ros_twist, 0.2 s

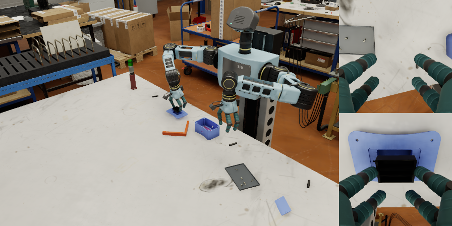R 330 -245 51, -19 0 -98, -2 -100 1, 46, tips 19 -30 131, 19 32 131, -19 22 130, -19 -22 130. L 433 236 190, 0 0 -100, -34 -94 0, 49, tips 19 32 131, 19 -33 131, -19 -32 131, -19 32 131. Base. Camera 1293 983 929, -50 -70 -51, -79 61 -6

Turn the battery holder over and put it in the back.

right_twist: {linear: {x: 0.001, y: 0.003, z: -0.033}, angular: {x: 0.00, y: 0.00, z: 0.00}}
right_gripper: {position: 0.031}
right_thumb: {thumb_x: 0.000, thumb_y: 0.000, thumb_z: 0.000}
right_index: {index_x: 0.000, index_y: 0.000, index_z: 0.000}
right_middle: {middle_x: 0.000, middle_y: 0.000, middle_z: 0.000}
right_ring: {ring_x: 0.000, ring_y: 0.000, ring_z: 0.000}
left_twist: {linear: {x: 0.000, y: 0.000, z: 0.000}, angular: {x: 0.00, y: 0.00, z: 0.00}}
left_gripper: {position: 0.049}
left_thumb: {thumb_x: 0.000, thumb_y: 0.000, thumb_z: 0.000}
left_index: {index_x: 0.000, index_y: 0.000, index_z: 0.000}
left_middle: {middle_x: 0.000, middle_y: 0.000, middle_z: 0.000}
left_ring: {ring_x: 0.000, ring_y: 0.000, ring_z: 0.000}
cmd_vel: {linear: {x: 0.000, y: 0.000}, angular: {z: 0.00}}
